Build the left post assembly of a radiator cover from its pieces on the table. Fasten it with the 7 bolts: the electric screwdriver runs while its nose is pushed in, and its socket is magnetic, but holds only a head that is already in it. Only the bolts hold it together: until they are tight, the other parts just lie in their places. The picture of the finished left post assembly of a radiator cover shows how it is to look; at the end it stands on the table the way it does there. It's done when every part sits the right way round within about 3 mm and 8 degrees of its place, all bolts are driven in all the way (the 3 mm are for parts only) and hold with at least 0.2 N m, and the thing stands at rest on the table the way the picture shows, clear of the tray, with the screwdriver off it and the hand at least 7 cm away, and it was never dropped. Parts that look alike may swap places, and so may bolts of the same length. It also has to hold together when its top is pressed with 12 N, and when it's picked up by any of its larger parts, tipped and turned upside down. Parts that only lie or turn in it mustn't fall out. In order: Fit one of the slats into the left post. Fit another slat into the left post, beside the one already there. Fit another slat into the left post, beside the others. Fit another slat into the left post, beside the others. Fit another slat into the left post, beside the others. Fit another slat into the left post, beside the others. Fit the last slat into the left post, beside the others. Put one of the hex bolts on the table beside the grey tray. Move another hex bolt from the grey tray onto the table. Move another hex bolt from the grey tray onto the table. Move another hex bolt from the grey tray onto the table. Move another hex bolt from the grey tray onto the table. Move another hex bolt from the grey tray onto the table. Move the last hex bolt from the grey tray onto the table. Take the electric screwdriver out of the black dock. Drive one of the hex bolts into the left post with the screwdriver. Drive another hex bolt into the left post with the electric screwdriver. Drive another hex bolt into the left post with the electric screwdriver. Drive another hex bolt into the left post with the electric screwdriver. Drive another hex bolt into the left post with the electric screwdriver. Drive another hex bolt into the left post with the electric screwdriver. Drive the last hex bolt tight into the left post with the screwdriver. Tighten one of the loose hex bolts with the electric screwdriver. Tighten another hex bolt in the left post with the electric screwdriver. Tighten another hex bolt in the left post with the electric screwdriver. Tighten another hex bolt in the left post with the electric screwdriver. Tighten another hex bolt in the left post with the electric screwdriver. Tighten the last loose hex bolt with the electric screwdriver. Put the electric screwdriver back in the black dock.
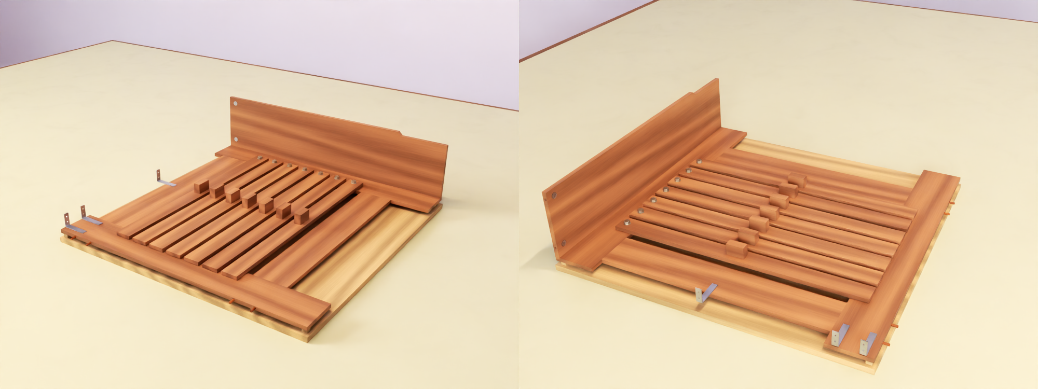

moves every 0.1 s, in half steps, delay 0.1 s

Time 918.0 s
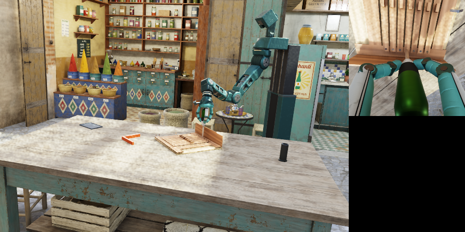C513 R554616716496600501497499600023t500481651i518511651m482510651e607582767

R500514500t502521488i464484474m534493480
R500514500t502521488i464484474m534493480
R502514500t502521488i464484474m534493480
R502514502t502521488i464484474m534493480
Rt502521488i464484474m534493480
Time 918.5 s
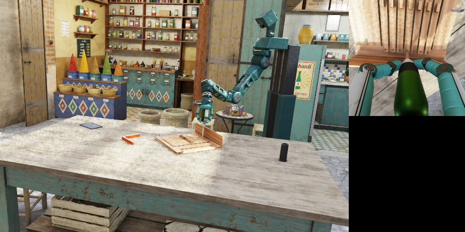C513 R554617716496600501497499600023t500481651i518511651m483510651e608583767

R500512502t502521488i464484474m534493480
Rt502521488i464484474m534493480
R500512502t502521488i464484474m534493480
Rt502521488i464484474m534493480
Rt502521488i464484474m534493480
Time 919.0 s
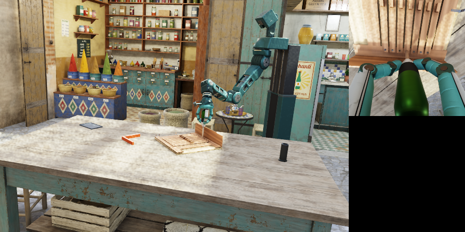C513 R554617716496600501496499600023t500481651i518511651m483510651e608583767

Rt502521488i464484474m534493480
Rt502521488i464484474m534493480
Rt502521488i464484474m534493480
Rt502521488i464484474m534493480
Rt502521488i464484474m534493480
